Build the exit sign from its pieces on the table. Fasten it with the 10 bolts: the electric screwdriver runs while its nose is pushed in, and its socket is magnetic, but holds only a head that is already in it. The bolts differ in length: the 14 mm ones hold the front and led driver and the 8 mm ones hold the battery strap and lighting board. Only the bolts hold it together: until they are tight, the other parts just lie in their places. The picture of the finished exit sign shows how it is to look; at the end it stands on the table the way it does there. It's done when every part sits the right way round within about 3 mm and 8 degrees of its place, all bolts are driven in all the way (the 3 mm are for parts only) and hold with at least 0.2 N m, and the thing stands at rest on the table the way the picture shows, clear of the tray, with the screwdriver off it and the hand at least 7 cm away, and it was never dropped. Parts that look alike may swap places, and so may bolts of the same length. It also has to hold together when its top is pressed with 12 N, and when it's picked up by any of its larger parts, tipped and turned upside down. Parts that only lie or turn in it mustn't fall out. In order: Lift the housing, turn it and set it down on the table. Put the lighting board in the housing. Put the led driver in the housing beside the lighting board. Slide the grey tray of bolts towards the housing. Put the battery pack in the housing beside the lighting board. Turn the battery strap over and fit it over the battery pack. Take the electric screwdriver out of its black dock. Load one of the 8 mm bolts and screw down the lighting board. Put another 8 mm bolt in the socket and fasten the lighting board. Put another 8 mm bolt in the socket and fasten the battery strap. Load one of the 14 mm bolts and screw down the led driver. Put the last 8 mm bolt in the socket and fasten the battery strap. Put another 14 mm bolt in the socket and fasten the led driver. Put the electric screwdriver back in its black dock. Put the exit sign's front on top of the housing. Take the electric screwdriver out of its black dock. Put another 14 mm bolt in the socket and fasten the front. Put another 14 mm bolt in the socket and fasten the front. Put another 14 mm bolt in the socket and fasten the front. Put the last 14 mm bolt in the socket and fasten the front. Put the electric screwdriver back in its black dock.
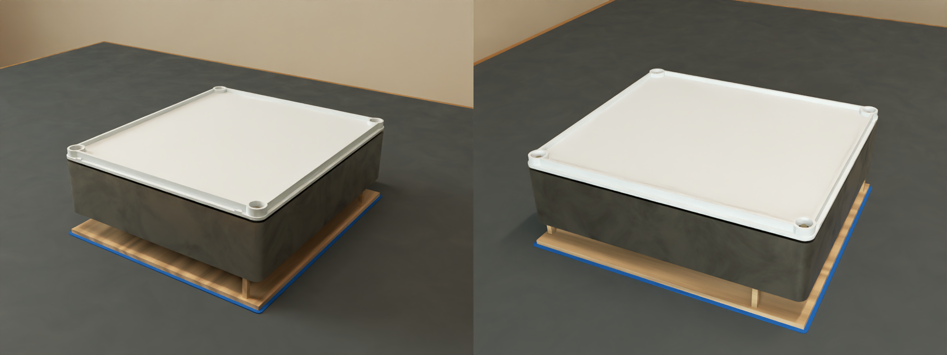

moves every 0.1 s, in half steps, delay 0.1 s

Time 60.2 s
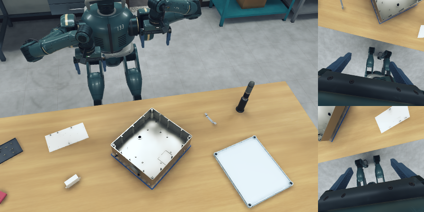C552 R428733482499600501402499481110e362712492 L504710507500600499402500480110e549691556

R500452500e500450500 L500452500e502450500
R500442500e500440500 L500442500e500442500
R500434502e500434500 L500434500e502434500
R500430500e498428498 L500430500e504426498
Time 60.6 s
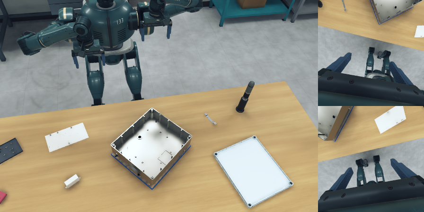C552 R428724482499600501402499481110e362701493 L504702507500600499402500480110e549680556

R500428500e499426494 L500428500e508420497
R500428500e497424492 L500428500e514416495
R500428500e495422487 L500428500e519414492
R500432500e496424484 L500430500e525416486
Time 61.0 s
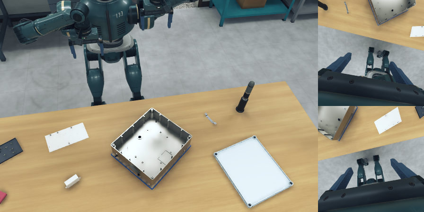C552 R428707483499600501402499481110e362686494 L504685507500600499402499480110e547666558

R500436500e494428479 L500436500e532420481
R500444500e492434477 L500442500e536426477
R500454500e490442475 L500452500e541432474
R500464498e490452473 L500462500e541442472
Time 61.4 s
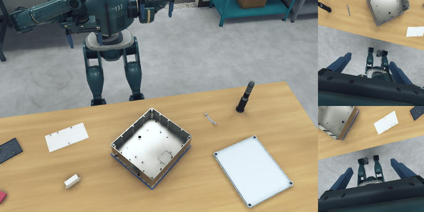C552 R428693483499600501402500481110e363673496 L503671507499600498402499480110e545653560

R500474498e490462475 L500472500e541454474
R500486500e492474477 L502484500e538466475
Re492488479 Le532478481
L500500500e523486486
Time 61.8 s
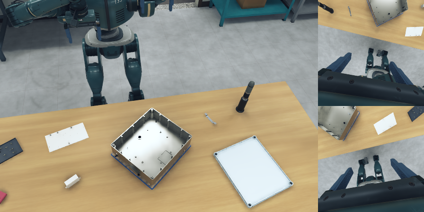C552 R428687483499600501402499481110e362666494 L503665507500600499402499480110e547646558

Re499498490
R500500500
hold
hold
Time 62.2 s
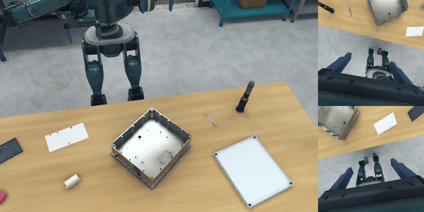C552 R428687483499600501402499481110e362666492 L503665508500600499402500480110e550645556

hold
L500502498
L503516492500504500500
L507538485498510502500
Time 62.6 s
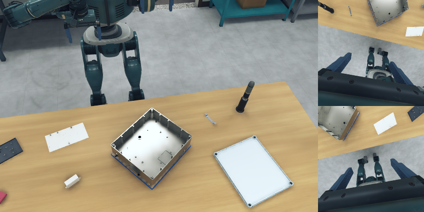C552 R428687483499600501402499481110e362666492 L504666507500600499402500480110e550645556

L514564475496516502500
L517588469496520504500
L519610468494526503500
L517626471492534503500e538576498
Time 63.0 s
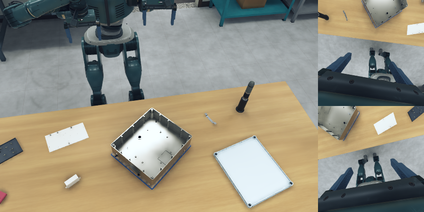C552 R428687483499600501402500481110e362666492 L506681502498600497400498493110e554652555

L514636479490538503500
L511640491488542503500
L503638506486544503500e536582525
L496628518486546503500
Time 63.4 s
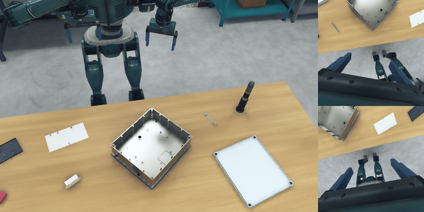C552 R428687482499600501402500481110e362666492 L509706498495599491402497518110e562668556

L491614527486544505500e527570539
Re502502502 L487598535486542505500
L483580537488538503500
L483560535490530503500
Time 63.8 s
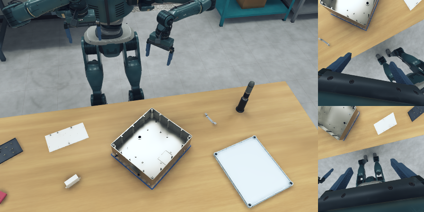C552 R428688483499600501402499481110e361665492 L506734505487598482415498552110e568684564

L485538527492522503500
L490526519494516501500
L495512508
L498504502
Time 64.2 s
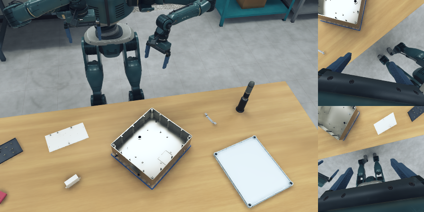C552 R428687483499600501402499481110e362666492 L504741510483596479423500564110e570689570

hold
hold
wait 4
R504500502502502498500
R509502507505504494500
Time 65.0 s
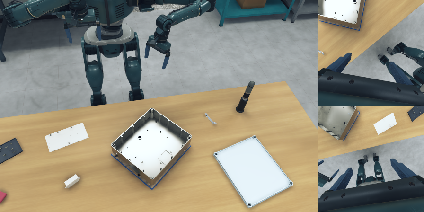C552 R428687483499600501402500481110e362666492 L503741510483596479424500565110e570689570

R515504511507508493500
R520506518509512489500e494500501
R526506525513516485500
R531506531520520482500e488502503
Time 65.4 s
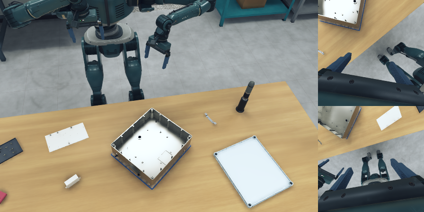C552 R432688486506600506401507488110e362666492 L503741510483596479424500565110e570689570

R537504536524524478500
R542498540530530477500e486504503
R548494547536534477500e486504503
R549486551542538478500e484504504
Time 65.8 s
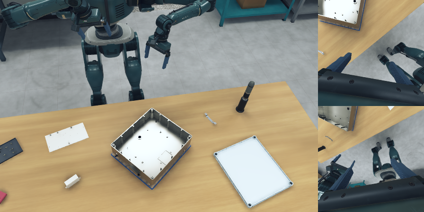C552 R440689494524594522403523510110e359667493 L503741510483596479424500565110e570689570

R551478553550542477500e482510504
R553468553560548480500e482510504
R553456551568552482500e482510504
R554446545576554485500e480512504
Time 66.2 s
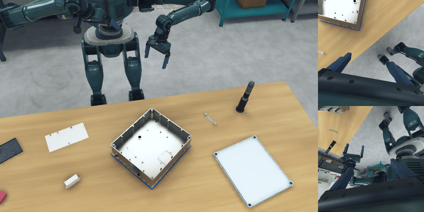C552 R449685504545579541414526545110e356669493 L503741510483596479424500565110e570689570

R551436535585554488500e478512504
R548426521595556493500
R544420502605556498500e477514506 L500500500
R540420482612556500500
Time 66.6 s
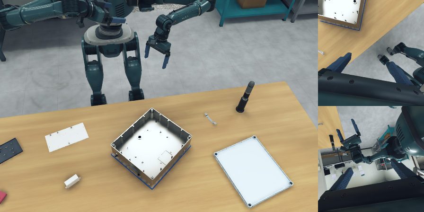C552 R462669512574539555446484583110e352671494 L503741510483596479424500565110e570688570

R534424461618554503500e475512510
R526432440624550504500
R518446417630548504500
R510468398636548505500
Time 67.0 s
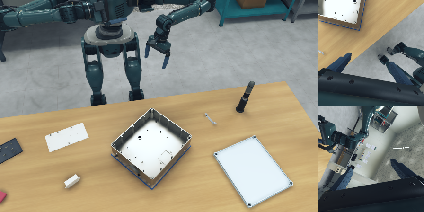C552 R468653502593497538476418552110e347673496 L503741510483596479424500565110e570689570

R501492386638546505500
R489518378638544503500
R477546377641544499500
R465574382639548497500
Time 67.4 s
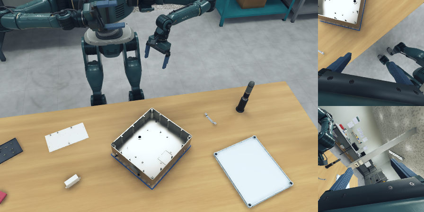C552 R468653478598484492482409462110e342676498 L504741510483596479424500565110e570689570

R454598395635550497500e477510512
R444618412631552496500
R436632434625554496500e481508512
R428644457621558497500e481506512
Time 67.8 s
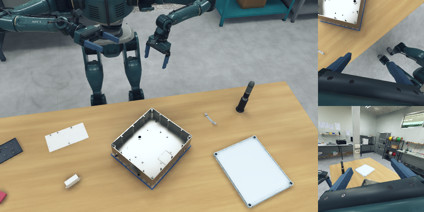C552 R457675457587510451454479414110e337679500 L503741510483596479424500565110e570688570

R419646480613562499500
R415644504604562502500e483506512
R411638524596562505500
R410624540587562510500
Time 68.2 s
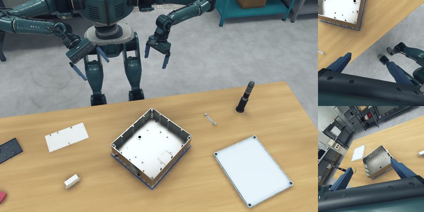C552 R440707454562554444422539451110e333681503 L503741510483596479424500565110e570689570

R412610556579560513500
R415594566571558517500e489500509
R419580571563554518500
R425564571554548519500
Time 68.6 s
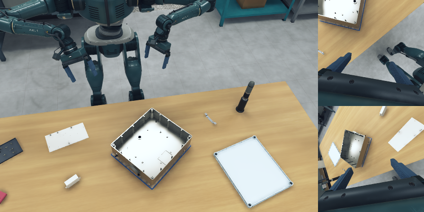C552 R421729467534586463410541514110e330682506 L503741510483596479424500565110e570689570

R431550570546544520500
R440538565540538522500
R446528557532532521500
R455518550526526519500
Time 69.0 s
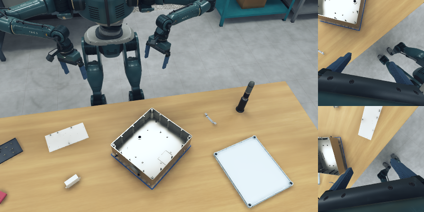C552 R407739482512598486416518551110e328683508 L503741510483596479424500565110e570689570

R464512541521520516500
R473508532517516512500
R482506520511510507500
R491502511506504505500
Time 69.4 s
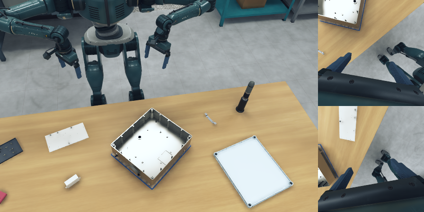C552 R400741490501600500424501564110e327684509 L503741510483596479424500565110e570689570

R498500504502502502500
R500500500
hold
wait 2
B503502500
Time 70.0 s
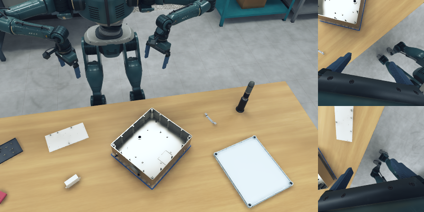C552 R399742491500600501424499565110e327684509 L503741510483596479424500565110e570689570

B510508500
B519516500
B527523500
B534528500
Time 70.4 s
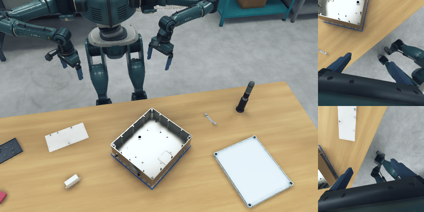C552 R404742486500600501424500565110e331684506 L509741506483596479424501565110e574689567

B538531500
B541533501
B541534501
B540533500
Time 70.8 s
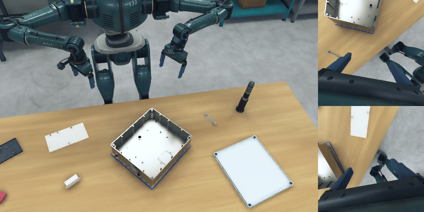C552 R421742473500600501424500565110e346684493 L525741492483596479424500564110e589689555

B536530500
B531525500
B523519500
B515512500
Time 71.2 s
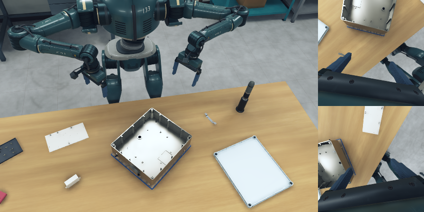C552 R436742461500600501424499565110e362684480 L540742480483596480424500564110e605689542

hold
hold
hold
hold
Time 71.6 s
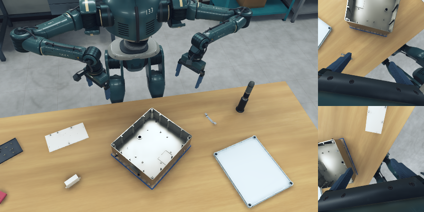C552 R438742459500600501424499565110e366684477 L542741478483596479424500564110e609689539

hold
hold
hold
hold
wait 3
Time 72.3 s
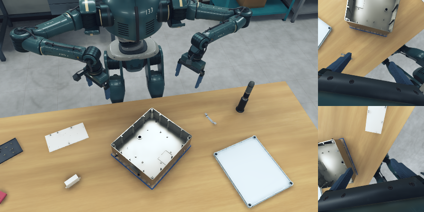C552 R438742459500600501424499565110e366684477 L542741478483596479424500564110e609689539

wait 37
R502502498500500500496 L498502496500500500496
R509508493 L496508480
R515516487500500500491 L494516459500500500490
R524524480 L490526435
R531530473500500500490 L488534418500500500489
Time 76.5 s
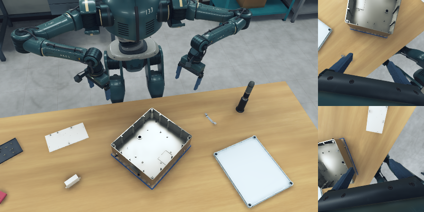C552 R439743458500600501424499565102e368684475 L542742475483596479424500564102e608690535

R537536465 L488538409
R542538462500500500488 L489538403500500500489
R544538462 L491538405e464512430
R544540464498500500487 L491538407498500500489
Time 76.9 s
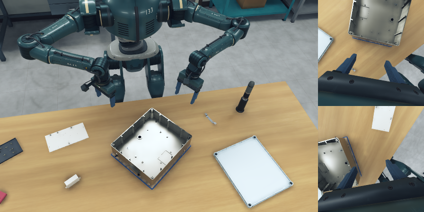C552 R447751451500600501424499565079e376687468 L539751455483597480424500565078e602693519

R544542464 L492538409
R542540464500500498488 L493538407498500500489
R540538462 L491536405
R540540462498500500488 L489534405498500500489e442516438
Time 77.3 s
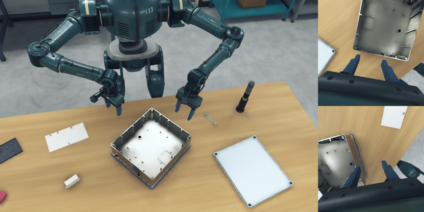C552 R455758444500600501424499565062e386691462 L538758438483597480424500565062e593697506

R542538464498500500500e550516481 L491534407
R539536466500500500492 L492534409498500500491
R533528471 L492532417
R526524478498500500497 L493528427498500500497
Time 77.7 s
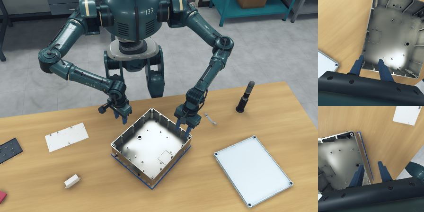C552 R465767435500600501424499565039e396695458 L535766416483597480424500565039e579701493

R518516484 L493520447
R511510489 L495512465
R507504495
hold
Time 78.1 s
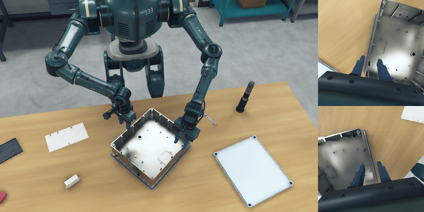C552 R469771431500600501424499565036e402698457 L534771405483596480424500565036e567705486

R500500500 L500500500
hold
hold
hold
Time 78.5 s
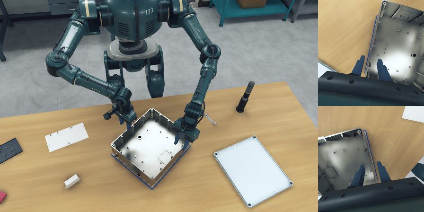C552 R469771431500600500424500565036e402698457 L534771404483596479424501565036e566705486

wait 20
R500502500500500500495 L500502500500500500494
R502516498 L502516498
R504536498500500500493 L502532498502500500489
R502550498 L502546498
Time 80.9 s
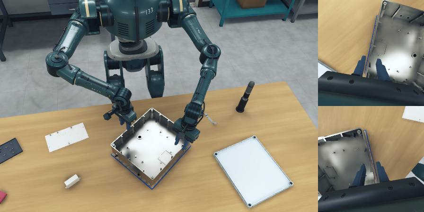C552 R469773431500600500424500565031e402698457 L534772404483596479424501565030e566705486

R502556498500500500496 L502554498500500500496
R502554498e512522501 L500552498
R500546502 L500548498
R500534500 L498536500
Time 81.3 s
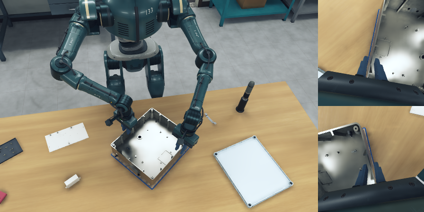C552 R470784431500600501424499565020e405704457 L534783403483597480424500565020e561711485

R500524500 L498526500
R500512500 L498512500
R500504500500500500503 L500506500500498500503
L502500500
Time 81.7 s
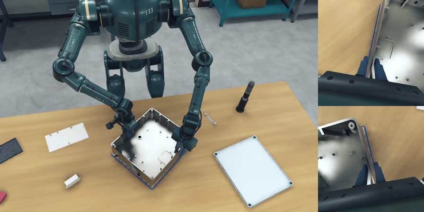C552 R470789431500600501424499565020e406707457 L534789403483597480424500565020e558714485

R500500502500500500477 L500500500500500500480
hold
hold
hold
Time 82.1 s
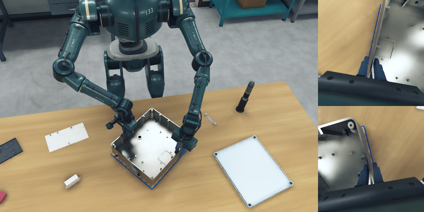C552 R470789431500600500424499565009e406707457 L534789403483596480424500565012e558714485

hold
R498500500502500500500
hold
hold
hold
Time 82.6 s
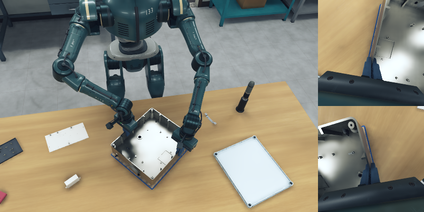C552 R470789431500600500424500565003e406707457 L534789403482596481424499565003e558714485

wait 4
R498492500 L502492502
R496480500502498500500 L502480504498498498500e522482504
R492472497502492500500 L502472516498492498500
R488474497502484500500 L503472534498484498500
R488478497500478500500 L506478547498480498500
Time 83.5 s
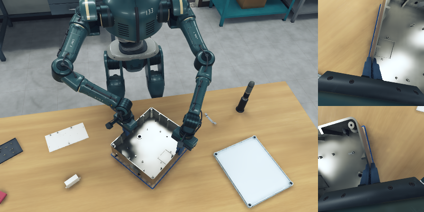C552 R470788430500600500423500564003e405706457 L534788404483597480423499564003e562712486

R488486495500476502500 L505488553498476500500
R488490495500474502500 L503492557498474500500
R488492497500476502500 L499494558498476500500e548484527
R490492495500476500500 L497492558498476498500
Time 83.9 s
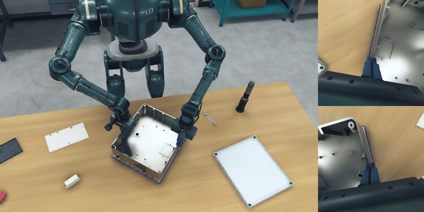C552 R467786429500600501413500550003e403704457 L535786414486597478413499549003e575710492

R493492493502476500500 L495490558498476498500
R494494495502476502500 L495492558498476498500
R496494496500476502500e504492498 L492494560498476498500
R498494496500476502500 L490494561498476498500
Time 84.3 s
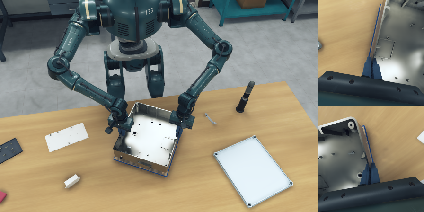C552 R465786428500600501405500530003e401704458 L534785428492597475404499529003e583708498

R499494494500476502500 L488492561498474498500
R501496494502476502500 L486492561500476498500
R502494496502476502500 L484494559500476500500
R504494496500476502500 L484494559500476500500e511502511
